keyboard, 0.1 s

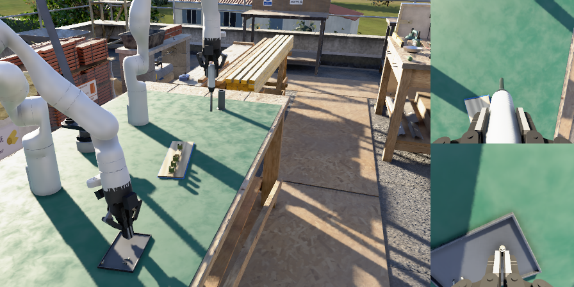R -238 664 855, 14 99 -10, 59 0 81, 2. L -11 404 1600, 1 100 0, 97 -1 -26, 32. Camera 702, 0 42 91, 100 -1 0

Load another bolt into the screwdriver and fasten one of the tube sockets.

R> d3 r7 w9 i1 e2 j2 x2 L> a5 r5 s19 e2 x32
